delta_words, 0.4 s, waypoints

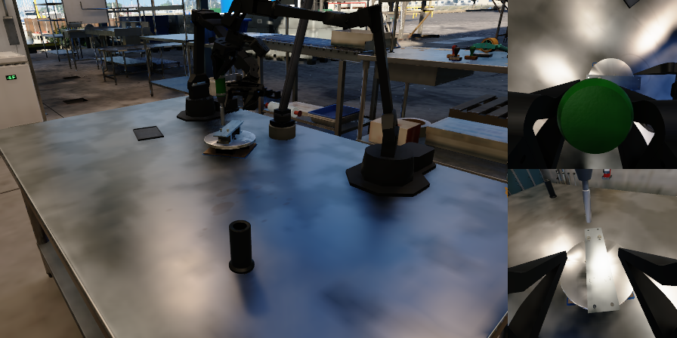R -70 301 1221, -29 47 -83, -94 1 34, 62. L -106 176 1108, -35 93 11, 30 0 95, 29. Camera 438, -1 40 92, 100 3 0

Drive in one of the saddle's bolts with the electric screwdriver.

R left 1 cw 1 L right 13 down 10 away 25 cw 3 close 10
